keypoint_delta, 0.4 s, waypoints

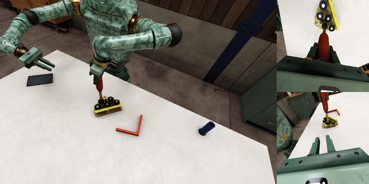R -417 513 564, 90 42 -13, -16 2 -99, 22. L -142 487 478, -22 97 6, -28 -1 -96, 36. Base. Camera 711, 11 75 65, 99 -14 0

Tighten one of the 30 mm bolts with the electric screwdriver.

R500500500500500499500500499 L500505499502499510497499492 B500500500
